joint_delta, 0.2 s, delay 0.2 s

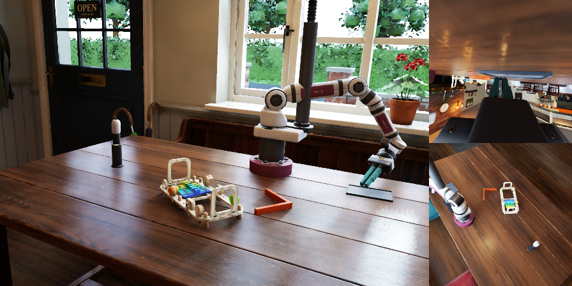R joints -114 73 74 -75 107 -57, 10 360 25, 85 -29 -44, 32 95 0, 6. Camera 1375 488 471, -85 -46 -24, -49 87 3

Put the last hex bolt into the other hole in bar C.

R499499498499505496494
